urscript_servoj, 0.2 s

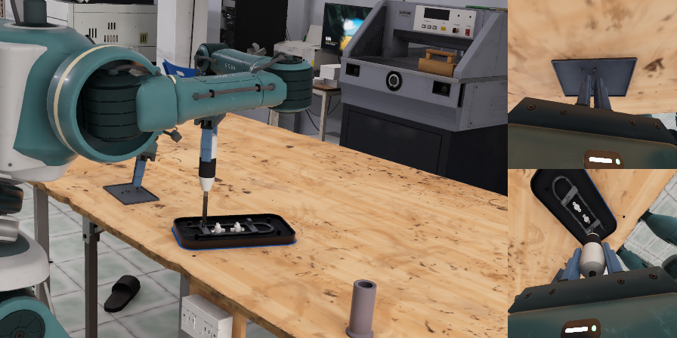R joints 95 16 -90 97 -85 91 -49, 420 1 196, 0 1 -100, -77 -64 0, 37. L joints 94 51 -121 89 95 -72 -169, 450 335 35, -16 8 -98, -41 -91 0, 8. Torso joints 361. Base. Camera -485 -1133 592, 65 71 -28, 75 -66 6
servoj([1.6504, 0.2712, -1.5767, 1.6845, -1.4911, 1.5796, -0.8494]) # right
rq_move(169) # right
servoj([1.6408, 0.8920, -2.1191, 1.5533, 1.6662, -1.2508, -2.9421]) # left
rq_move(237) # left
set_torso([0.361])
set_base([0.000, 0.000, 0.0000])

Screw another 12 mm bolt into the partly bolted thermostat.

servoj([1.6528, 0.2713, -1.5757, 1.6868, -1.4914, 1.5809, -0.8474]) # right
rq_move(255) # right
servoj([1.6381, 0.8906, -2.1191, 1.5533, 1.6617, -1.2491, -2.9563]) # left
rq_move(234) # left
